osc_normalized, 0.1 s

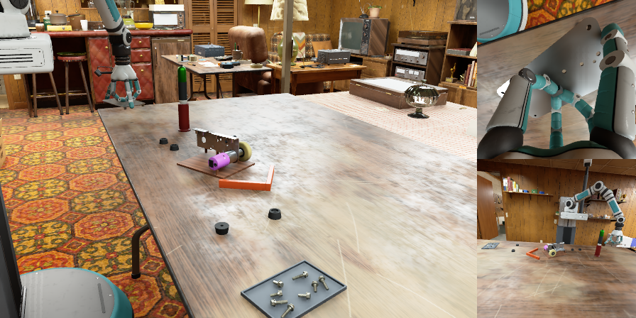R 411 457 70, 0 0 -100, 93 36 0, 6, tips 0 -11 132, 98 -31 141, 7 9 132, -7 9 133, -98 -31 141. Base. Camera 178 -1255 437, 37 86 -35, 92 -39 0

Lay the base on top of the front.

[0.000, -0.005, 0.004, 0.000, 0.000, 0.000, 1.00, 0.000, 0.000, 0.000, 0.000, 0.000, 0.000, 0.000, 0.000, 0.000, 0.000, 0.000, 0.000, 0.000, 0.000, 0.000, 0.000, -0.077, 0.000]
